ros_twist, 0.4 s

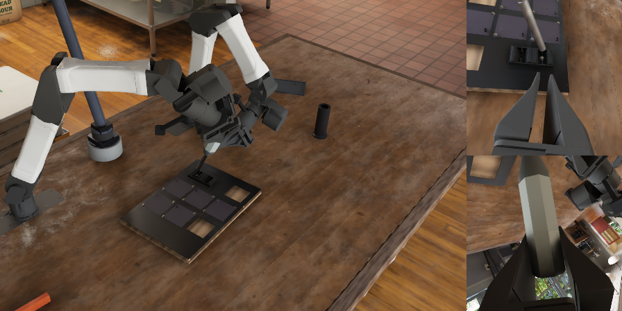R 382 77 210, 9 75 -66, -76 48 44, 34. L 293 172 87, 0 -86 -50, -100 0 0, 12. Camera 1034 -653 883, -51 62 -60, 75 66 4

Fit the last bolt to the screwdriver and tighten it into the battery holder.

right_twist: {linear: {x: 0.000, y: 0.000, z: 0.000}, angular: {x: 0.00, y: 0.00, z: 0.00}}
right_gripper: {position: 0.024}
left_twist: {linear: {x: -0.002, y: 0.003, z: 0.000}, angular: {x: 0.00, y: 0.02, z: 0.00}}
left_gripper: {position: 0.015}
